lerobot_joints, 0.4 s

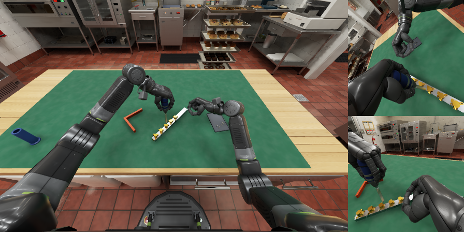R joints 28 13 -7 99 57 -72 14, 529 -79 126, -7 71 -70, 96 24 15, 0, tips 18 43 106, 19 52 107, 7 45 63, -10 43 56, -22 42 51. L joints 61 21 -42 88 70 -85 -28, 527 46 166, 4 0 -100, -26 97 -1, 24, tips 20 -26 124, 24 -67 125, 5 -64 124, -10 -43 56, -22 -42 50. Torso joints 263. Base. Head 0 46. Camera 106 0 589, 65 0 -76, 0 -100 0
{"right_j1.pos": 28.2, "right_j2.pos": 13.1, "right_j3.pos": -7.3, "right_j4.pos": 99.0, "right_j5.pos": 56.7, "right_j6.pos": -72.0, "right_j7.pos": 14.3, "right_grip.pos": 0, "right_thumb_x.pos": 17.6, "right_thumb_y.pos": 43.3, "right_thumb_z.pos": 105.8, "right_index_x.pos": 19.2, "right_index_y.pos": 51.5, "right_index_z.pos": 107.4, "right_middle_x.pos": 6.6, "right_middle_y.pos": 44.9, "right_middle_z.pos": 62.6, "right_ring_x.pos": -9.9, "right_ring_y.pos": 43.2, "right_ring_z.pos": 56.1, "right_little_x.pos": -22.0, "right_little_y.pos": 41.6, "right_little_z.pos": 50.9, "left_j1.pos": 61.4, "left_j2.pos": 20.9, "left_j3.pos": -42.1, "left_j4.pos": 87.7, "left_j5.pos": 70.5, "left_j6.pos": -84.6, "left_j7.pos": -28.0, "left_grip.pos": 25, "left_thumb_x.pos": 20.1, "left_thumb_y.pos": -26.1, "left_thumb_z.pos": 124.5, "left_index_x.pos": 23.9, "left_index_y.pos": -66.8, "left_index_z.pos": 125.3, "left_middle_x.pos": 5.1, "left_middle_y.pos": -63.6, "left_middle_z.pos": 124.3, "left_ring_x.pos": -10.2, "left_ring_y.pos": -43.4, "left_ring_z.pos": 56.0, "left_little_x.pos": -22.2, "left_little_y.pos": -41.8, "left_little_z.pos": 50.4, "t1.pos": 263.0, "forward.pos": 0.0, "left.pos": 0.0, "turn_left.pos": 0.0, "pan.pos": 0.0, "tilt.pos": 45.7}

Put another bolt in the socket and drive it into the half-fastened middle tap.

{"right_j1.pos": 27.8, "right_j2.pos": 12.2, "right_j3.pos": -11.6, "right_j4.pos": 88.3, "right_j5.pos": 73.6, "right_j6.pos": -60.3, "right_j7.pos": 20.3, "right_grip.pos": 0, "right_thumb_x.pos": 20.6, "right_thumb_y.pos": 60.3, "right_thumb_z.pos": 93.8, "right_index_x.pos": 23.2, "right_index_y.pos": 36.0, "right_index_z.pos": 95.6, "right_middle_x.pos": 6.6, "right_middle_y.pos": 45.0, "right_middle_z.pos": 62.5, "right_ring_x.pos": -10.2, "right_ring_y.pos": 43.0, "right_ring_z.pos": 56.3, "right_little_x.pos": -21.7, "right_little_y.pos": 41.5, "right_little_z.pos": 50.9, "left_j1.pos": 61.6, "left_j2.pos": 20.9, "left_j3.pos": -42.1, "left_j4.pos": 87.7, "left_j5.pos": 70.5, "left_j6.pos": -84.8, "left_j7.pos": -27.9, "left_grip.pos": 10, "left_thumb_x.pos": 20.9, "left_thumb_y.pos": -59.8, "left_thumb_z.pos": 111.5, "left_index_x.pos": 21.7, "left_index_y.pos": -50.7, "left_index_z.pos": 120.2, "left_middle_x.pos": 5.7, "left_middle_y.pos": -48.9, "left_middle_z.pos": 117.2, "left_ring_x.pos": -10.7, "left_ring_y.pos": -42.8, "left_ring_z.pos": 55.6, "left_little_x.pos": -21.9, "left_little_y.pos": -41.8, "left_little_z.pos": 50.3, "t1.pos": 262.6, "forward.pos": 0.0, "left.pos": 0.0, "turn_left.pos": 0.0, "pan.pos": 0.0, "tilt.pos": 45.7}
